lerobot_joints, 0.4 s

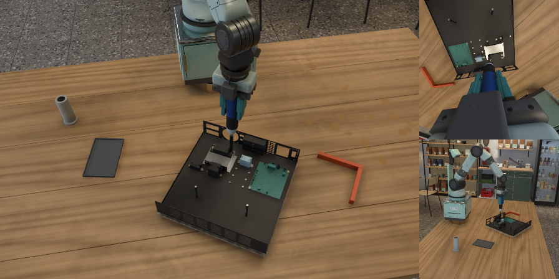R joints 23 28 30 120 -25 37 57, 412 -21 228, 2 -2 -100, -53 -85 1, 32. Camera 1050 -164 892, -64 8 -76, 15 99 -2
{"j1.pos": 22.8, "j2.pos": 28.3, "j3.pos": 30.3, "j4.pos": 119.6, "j5.pos": -25.4, "j6.pos": 36.9, "j7.pos": 57.2, "grip.pos": 34}

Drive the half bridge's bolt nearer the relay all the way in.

{"j1.pos": 22.9, "j2.pos": 28.0, "j3.pos": 30.3, "j4.pos": 119.8, "j5.pos": -25.3, "j6.pos": 36.9, "j7.pos": 57.1, "grip.pos": 24}
